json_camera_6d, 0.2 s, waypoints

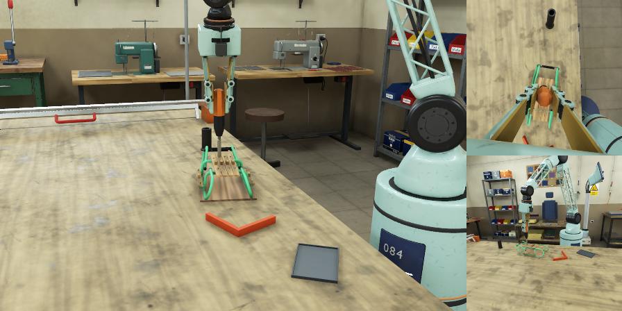R -45 -159 1497, -2 89 45, 99 -5 14, 33. Base. Camera 547, 1 -95 -30
{"arm": {"position": [-0.045, -0.159, 1.497], "rotation": [-0.145, -0.447, 0.883, 0.989, -0.050, 0.137], "gripper": 0.033}, "base": [0.000, 0.000, 0.000]}

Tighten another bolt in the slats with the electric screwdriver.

{"arm": {"position": [-0.045, -0.158, 1.497], "rotation": [-0.146, -0.452, 0.880, 0.989, -0.054, 0.136], "gripper": 0.000}, "base": [0.000, 0.000, 0.000]}
